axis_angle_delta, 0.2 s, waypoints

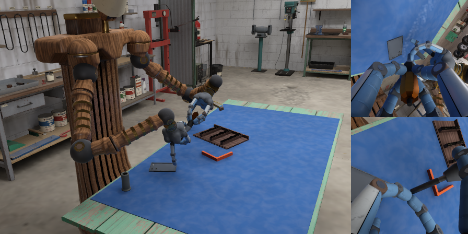R 526 -40 140, -11 63 -77, 98 17 0, 0, tips 0 -8 163, 118 0 176, 0 8 161, -119 0 175. L 547 78 240, -16 -75 -64, 94 -32 15, 24, tips 0 20 179, 21 0 178, 0 -24 179, -22 0 178. Base. Camera 1338 -1448 866, -48 81 -33, 87 50 -3

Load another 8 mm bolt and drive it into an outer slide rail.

right position: -0.1 -0.6 -0.7; rotation: -1.00 0.03 -0.08 0.1; gripper: 0.0; thumb: 0.0 0.3 -0.3; index: 0.0 0.0 0.0; middle: 0.0 -0.3 -0.3; ring: 0.0 0.0 0.0
left position: 0.0 0.0 0.1; rotation: -0.82 0.43 0.39 0.2; gripper: 0.9; thumb: 0.3 -2.6 -1.6; index: -2.9 -0.1 -1.8; middle: 0.0 3.9 -2.8; ring: 2.9 0.1 -1.8
base: 0.0 0.0 0.0
